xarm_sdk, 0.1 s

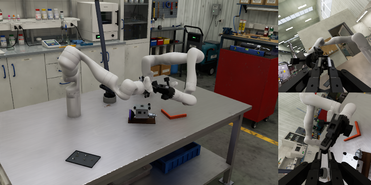R 466 -35 270, -44 86 -25, 49 0 -87, 15. L 464 11 262, -25 -86 44, -87 0 -50, 14. Camera 1560 -1043 804, -71 61 -36, 64 77 4
right.set_servo_cartesian([465.7, -34.9, 270.2, -106.0, -24.9, 33.7])
right.set_gripper_position(151)
left.set_servo_cartesian([464.4, 11.3, 262.4, -48.5, -48.6, 130.4])
left.set_gripper_position(139)

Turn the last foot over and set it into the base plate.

right.set_servo_cartesian([466.7, -34.8, 270.2, -106.0, -24.9, 33.7])
right.set_gripper_position(302)
left.set_servo_cartesian([464.2, 11.2, 262.2, -48.6, -48.7, 130.5])
left.set_gripper_position(0)
